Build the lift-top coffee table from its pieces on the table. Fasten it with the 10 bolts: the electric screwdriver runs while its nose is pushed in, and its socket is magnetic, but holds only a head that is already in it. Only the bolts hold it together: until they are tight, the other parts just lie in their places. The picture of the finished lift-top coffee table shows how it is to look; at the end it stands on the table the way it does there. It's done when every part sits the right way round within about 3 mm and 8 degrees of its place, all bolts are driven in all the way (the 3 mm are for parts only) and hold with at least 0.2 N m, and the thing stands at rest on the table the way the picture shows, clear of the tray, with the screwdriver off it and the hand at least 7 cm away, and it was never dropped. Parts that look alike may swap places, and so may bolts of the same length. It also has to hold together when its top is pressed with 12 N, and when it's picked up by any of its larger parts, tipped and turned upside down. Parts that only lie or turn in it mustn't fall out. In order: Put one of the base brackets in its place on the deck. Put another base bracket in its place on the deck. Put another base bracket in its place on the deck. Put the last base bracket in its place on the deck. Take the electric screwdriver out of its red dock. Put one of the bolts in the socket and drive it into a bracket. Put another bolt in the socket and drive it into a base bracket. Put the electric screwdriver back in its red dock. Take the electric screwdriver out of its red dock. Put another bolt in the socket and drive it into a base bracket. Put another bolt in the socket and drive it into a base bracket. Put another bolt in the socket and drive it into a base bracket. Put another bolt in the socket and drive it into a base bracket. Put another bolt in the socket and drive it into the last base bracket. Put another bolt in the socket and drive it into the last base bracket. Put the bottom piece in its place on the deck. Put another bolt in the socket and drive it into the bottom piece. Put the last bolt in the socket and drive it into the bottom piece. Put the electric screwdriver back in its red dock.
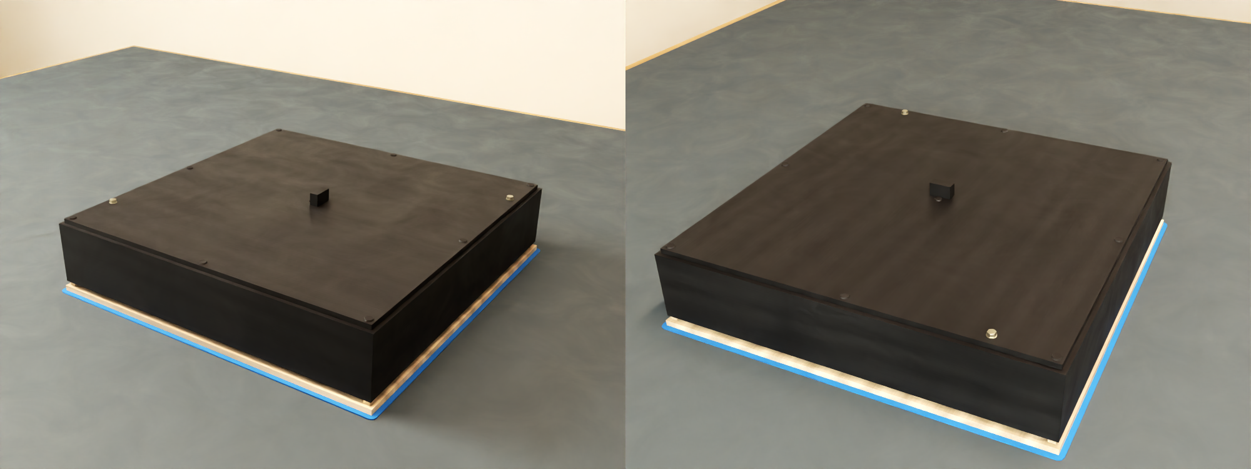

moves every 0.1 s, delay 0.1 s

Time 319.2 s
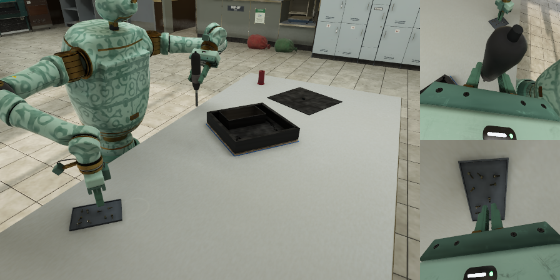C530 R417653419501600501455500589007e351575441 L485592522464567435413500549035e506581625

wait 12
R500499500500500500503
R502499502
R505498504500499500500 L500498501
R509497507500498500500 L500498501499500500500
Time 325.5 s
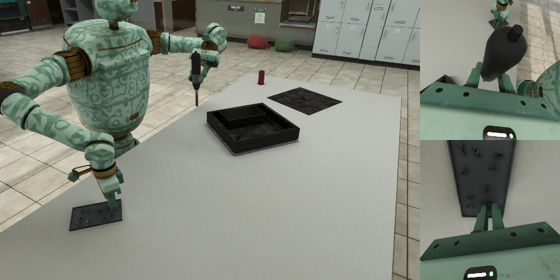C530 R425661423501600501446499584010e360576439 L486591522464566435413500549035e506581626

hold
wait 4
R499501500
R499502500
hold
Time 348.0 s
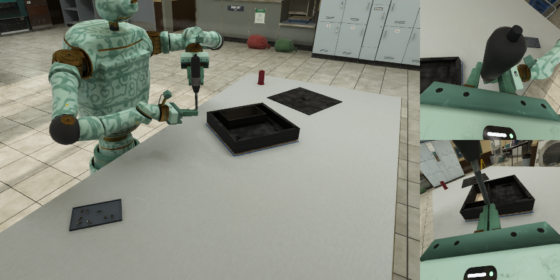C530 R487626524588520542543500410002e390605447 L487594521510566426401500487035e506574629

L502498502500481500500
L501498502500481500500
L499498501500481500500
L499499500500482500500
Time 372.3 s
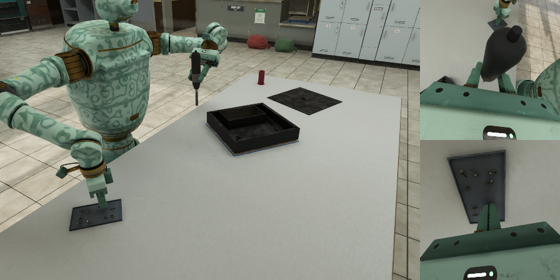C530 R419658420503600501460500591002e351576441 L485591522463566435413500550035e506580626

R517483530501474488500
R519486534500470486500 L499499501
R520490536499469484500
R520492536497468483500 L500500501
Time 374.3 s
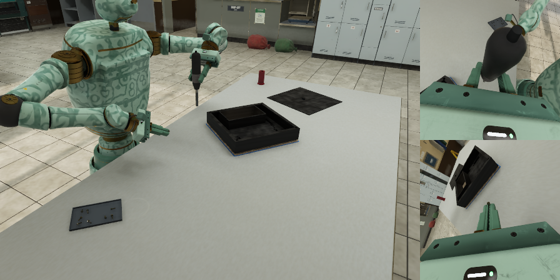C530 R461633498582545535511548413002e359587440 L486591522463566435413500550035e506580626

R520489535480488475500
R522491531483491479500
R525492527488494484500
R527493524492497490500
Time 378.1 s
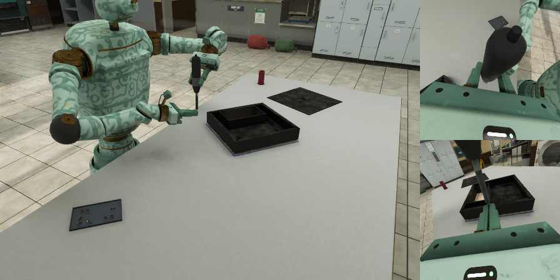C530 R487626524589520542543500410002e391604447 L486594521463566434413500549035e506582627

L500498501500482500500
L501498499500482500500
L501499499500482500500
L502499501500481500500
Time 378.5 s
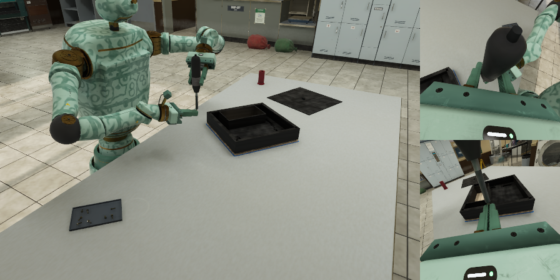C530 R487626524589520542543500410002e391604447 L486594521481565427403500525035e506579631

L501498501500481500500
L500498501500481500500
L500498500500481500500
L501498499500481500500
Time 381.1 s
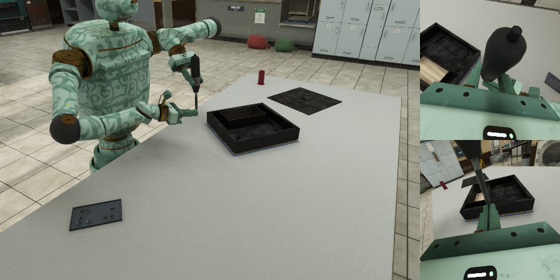C530 R487626524589520542543500410002e391604447 L489594521553566446429500430035e502556609

hold
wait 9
L500499501
L501499502
L501500502
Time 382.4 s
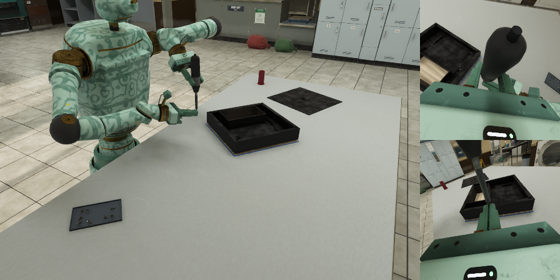C530 R487626524589520542543500410002e391604447 L489594521553566446429500430035e502555609

L499500501
L499500501
L501499501
L500499502
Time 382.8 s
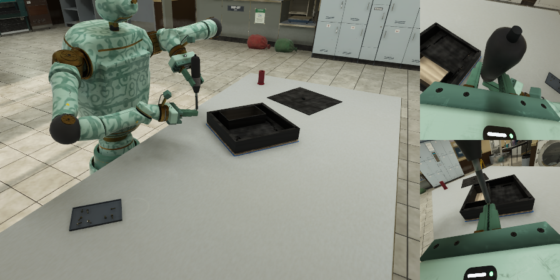C530 R487626524589520542543500410002e391604447 L489594522553566446429500430035e503556610

L498499502
L497499500
L499499499
L501498499500504500500
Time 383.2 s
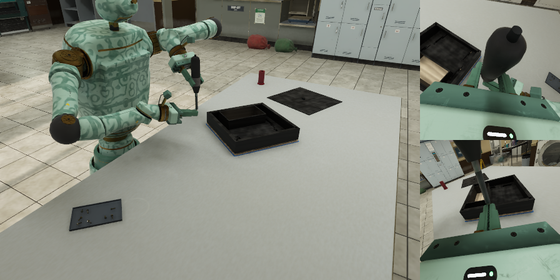C530 R487626524589520542543500410002e391604447 L489594522553566446429500430035e503556610

L499498501500512500500
L497498501500517499500
L497499500500519499500
L497499499499519500500
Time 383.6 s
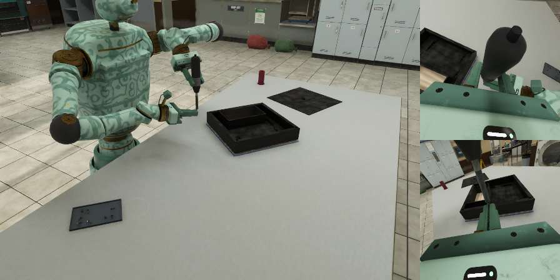C530 R487626524589520542543500410002e391604447 L489594522544566439419500441035e505561615

L498499500499519500500
L498499501500519500500
L497498501500519500500
L497498500499519500500
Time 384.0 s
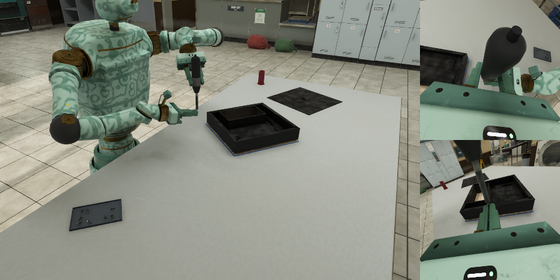C530 R487626524589520542543500410002e391604447 L488594521522566428404501471035e506569625

L498499499499518500500
L498499500500519500500
L498498501500519500500
L498498502500519500500
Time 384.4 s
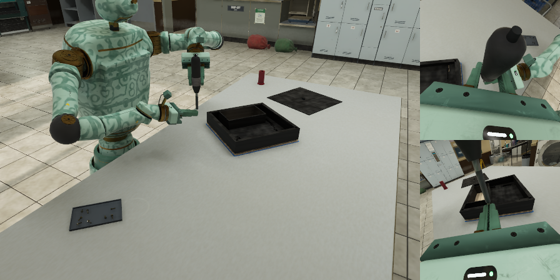C530 R487626524589520542543500410002e391604447 L487594521503565424400501496035e506574630

L497498501500519500500
L496499500500519500500
L498499500499518500500
L499499502499518500500
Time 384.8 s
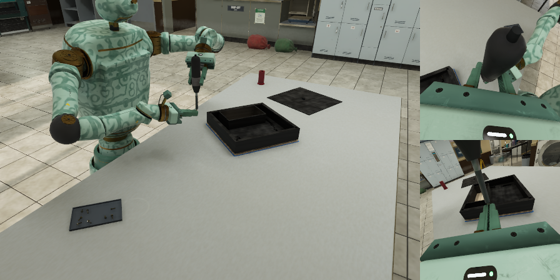C530 R487626524589520542543500410002e391604447 L486594521479566428404500528035e506578631

L498499503500519500500
L497498502500515500500
L498497500
hold
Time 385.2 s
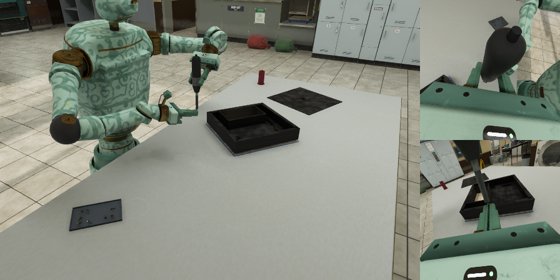C530 R487626524589520542543500410002e391604447 L486594522462565434413500550035e506581627

L499497500500500499500
hold
hold
hold
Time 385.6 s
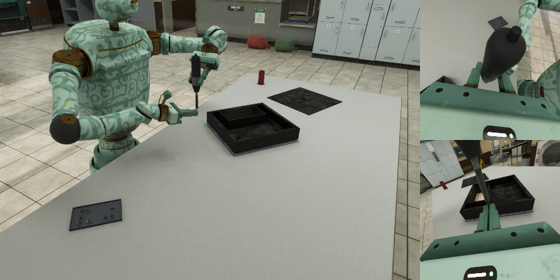C530 R487626524589520542543500410002e391604447 L485594522463565434413501550035e506581627

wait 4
L500498501
hold
hold
hold
L499498500
hold
L499498501
hold
hold
L500497501
hold
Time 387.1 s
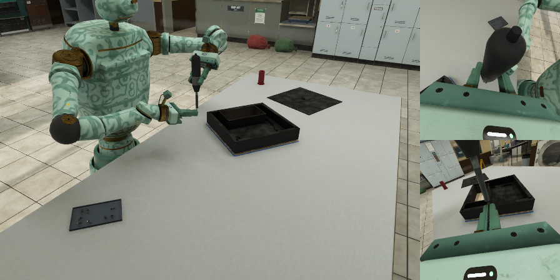C530 R487626524589520542543500410002e391604447 L485593522463565434413501550035e506581627

L499496500
L499495500
L499495501
L499495501
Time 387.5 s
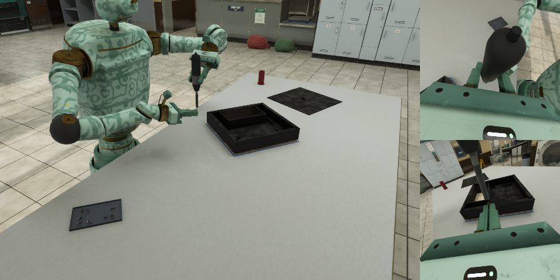C530 R487626524589520542543500410002e391604447 L486592522463566434413501550035e506580627

hold
L499497500
hold
hold
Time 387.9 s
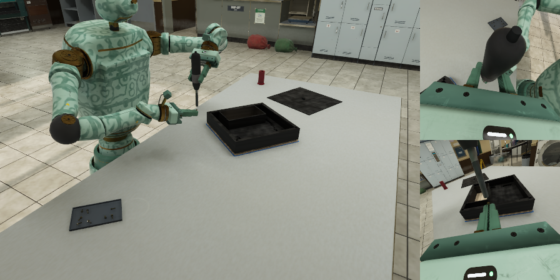C530 R487626524589520542543500410002e391604447 L485591522463566434413501550035e506579626

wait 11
L500500501
L499502500
L498504500
L498504500
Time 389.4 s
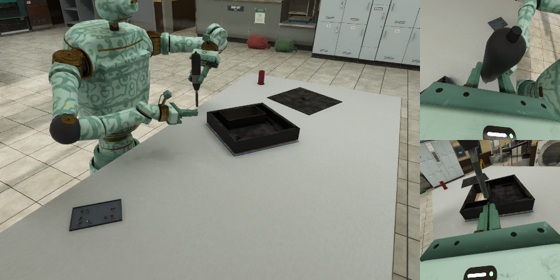C530 R487626524589520542543500410002e391604447 L485592522463565434413501550035e506580626

L499503501
L499501500
L500500500
L501500501
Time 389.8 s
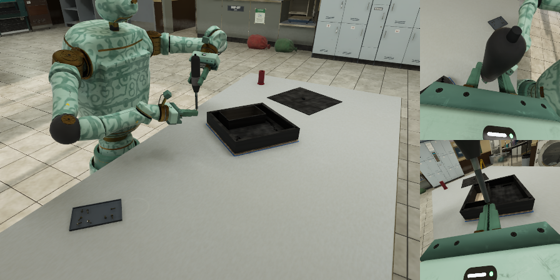C530 R487626524589520542543500410002e391604447 L485594521463565434413501550035e506581627

L501499502
L499499502
L497499501
L499499499
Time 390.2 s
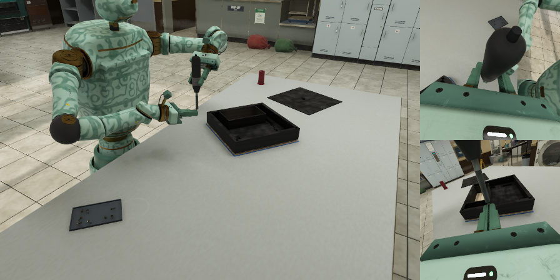C530 R487626524589520542543500410002e391604447 L485594522463565434413501550035e506581627

L501499499500497500500
L501498501500490500500
L501498501500483500500
L500498500499481500500
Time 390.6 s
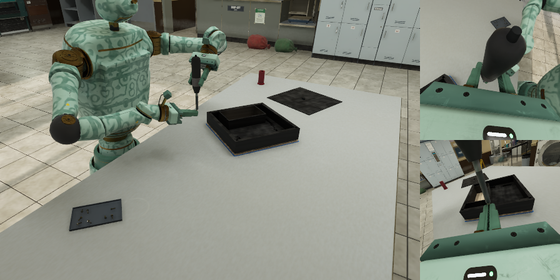C530 R487626524589520542543500410002e391604447 L486594521467566432410500544035e506581628

L500498499499482500500
L501499500500482500500
L502498501500481500500
L501498502500481500500
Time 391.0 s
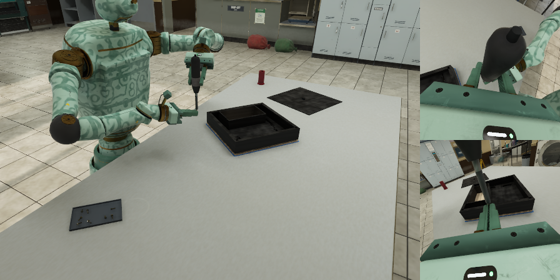C530 R487626524589520542543500410002e391604447 L486594521488565425401500516035e506577631

L500499501500481500500
L501498500500482500500
L502498500500481500500
L502499501500481500500
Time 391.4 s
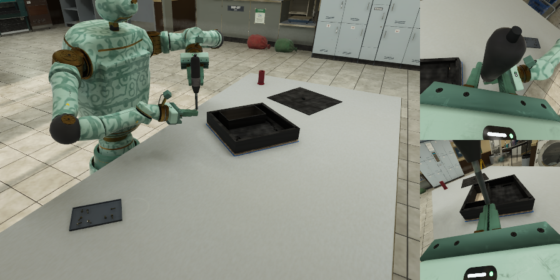C530 R487626524589520542543500410002e391604447 L487594521510565425401500488035e506572630

L502498502500481500500
L500498501500481500500
L500499500500481500500
L501499500500481500500
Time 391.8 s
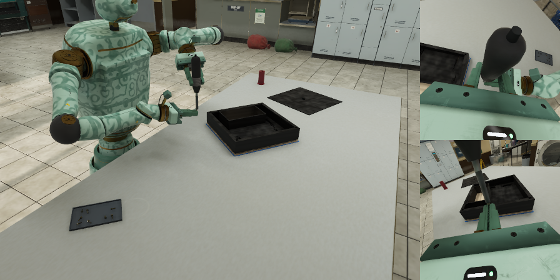C530 R487626524589520542543500410002e391604447 L488594521531565431409500459035e506566623

L502498501500481500500
L501498503500481500500
L500498503500484500500
L499498501500492500500
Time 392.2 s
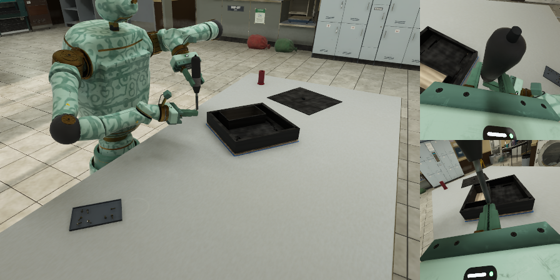C530 R487626524589520542543500410002e391604447 L489594522549565442424500435035e503558613

L499498500
L499498500
L499497501
hold
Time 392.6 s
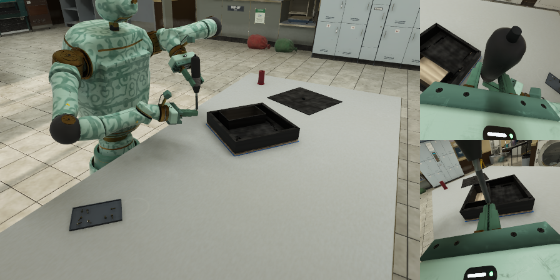C530 R487626524589520542543500410002e391604447 L489594522553565446429500430035e502555610

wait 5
L499498500
hold
L499497501
hold
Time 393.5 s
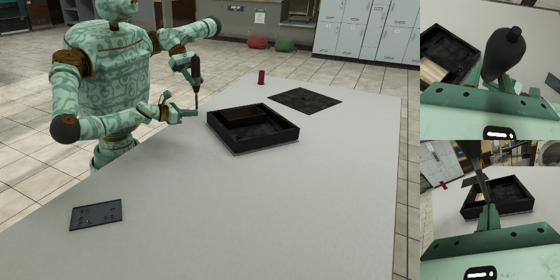C530 R487626524589520542543500410002e391604447 L489594521553566446429500430035e502555610

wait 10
L499499500
L498499500
L498500499
L498500499
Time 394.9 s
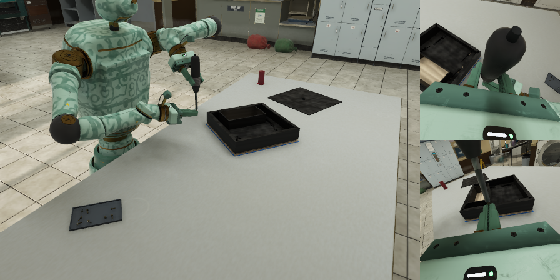C530 R487626524589520542543500410002e391604447 L489594521553565446429500430035e502554610

L498500499
L500500501
hold
L498499502
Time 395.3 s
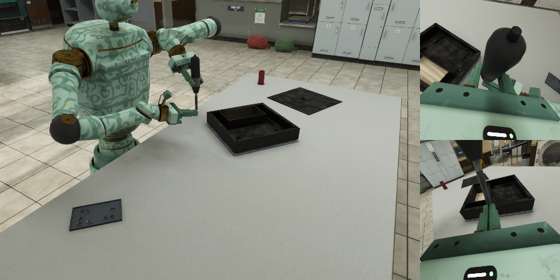C530 R487626524589520542543500410002e391604447 L489594521553565446429500430035e502555609

L496499501
L498499499
L501499499500502500500
L500499500500509500500
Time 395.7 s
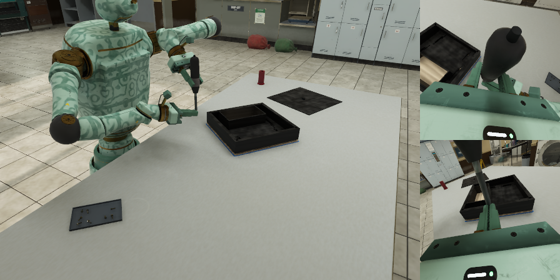C530 R487626524589520542543500410002e391604447 L489594521553565446429500430035e502555609

L498498502500516500500
L497498501500519500500
L497499499500519500500
L498499499499519500500
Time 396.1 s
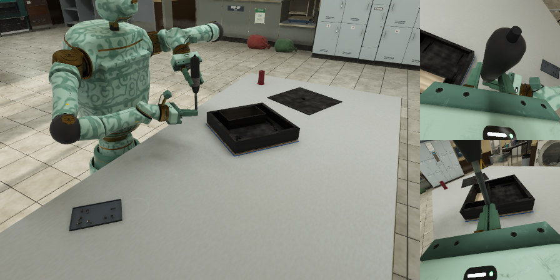C530 R487626524589520542543500410002e391604447 L488594521539566436414500449035e505561616

L499498500499519500500
L498498502500519500500
L497498502500519500500
L497499500499519500500
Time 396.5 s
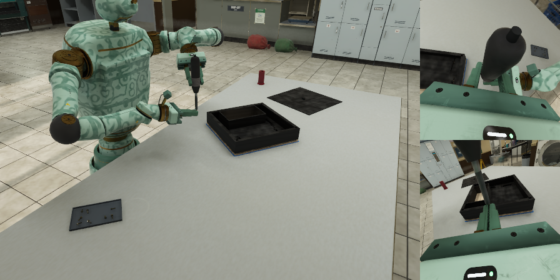C530 R487626524589520542543500410002e391604447 L487594521518566427403500476035e506569626

L498499499499519500500
L499498501500519500500
L498498502500519500500
L497499502499518500500
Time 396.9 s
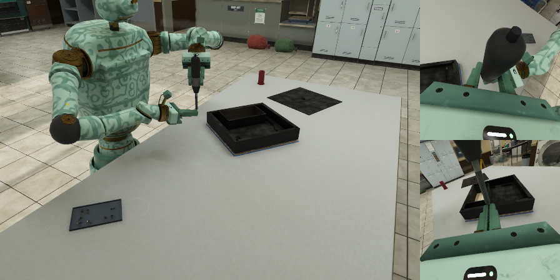C530 R487626524589520542543500410002e391604447 L487594521496566425400500505035e506574631

L496499501499518500500
L498499500500519500500
L499498500500519499500
L498499502500519499500
